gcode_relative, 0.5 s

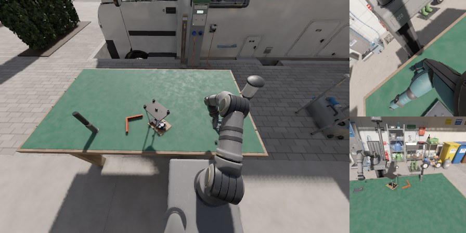R 385 -161 109, -36 -85 -39, -63 53 -57, 60, tips 13 -10 103, 13 89 104, 5 37 63. Base. Head 1 55. Camera 12 160 785, 57 1 -82, 2 -100 0

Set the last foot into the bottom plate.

G91 G1 X-7.5 Y26.5 Z-25.3 A24.2 B10.1 C10.9 S60.0
